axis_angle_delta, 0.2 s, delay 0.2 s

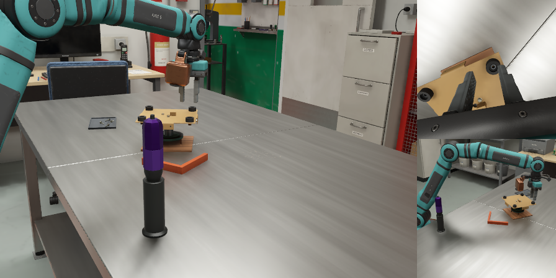R 812 368 134, 0 1 -100, 73 -68 0, 34. Base. Camera 198 -794 398, 49 82 -29, 86 -51 2

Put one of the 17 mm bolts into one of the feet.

position: -5.3 8.3 0.5; rotation: 0.16 -0.11 0.98 16.4; gripper: 10.8
base: 0.0 0.0 0.0
